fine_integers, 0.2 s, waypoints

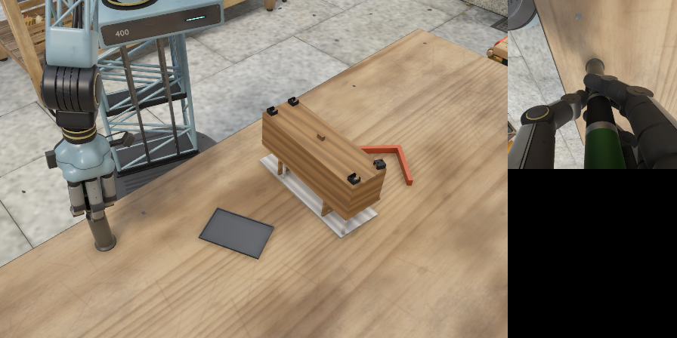R 644 -244 890, 3 -14 -99, 99 14 1, 24, tips 0 -16 176, 30 -4 174, 0 31 179, -30 -4 174. Base. Camera 1377 -184 1638, -65 28 -71, 39 92 0
64417,-24367,88967,19818,22804,-1252,2427,0,-1632,17590,3034,-354,17410,0,3125,17853,-3034,-364,17366,0,0,0

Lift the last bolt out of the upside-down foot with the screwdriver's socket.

64420,-24378,89003,19816,22801,-1240,916,0,-506,17132,3034,-400,17333,0,1008,17168,-3034,-353,17363,5,6,-2
